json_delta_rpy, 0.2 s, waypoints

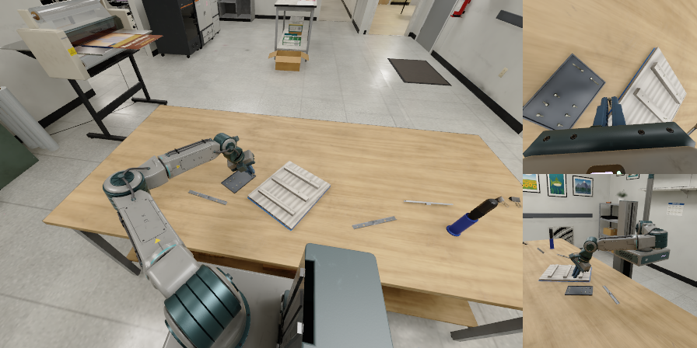R 102 -585 71, -38 -27 -89, -88 -21 44, 6. Base. Head -80 47. Camera -62 71 772, 12 -67 -73, -98 -17 0

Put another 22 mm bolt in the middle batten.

{"arm": {"position": {"x": -29.2, "y": 11.0, "z": 6.4}, "rotation": {"roll": -15.4, "pitch": -2.6, "yaw": -9.1}, "grip": 0.00}}
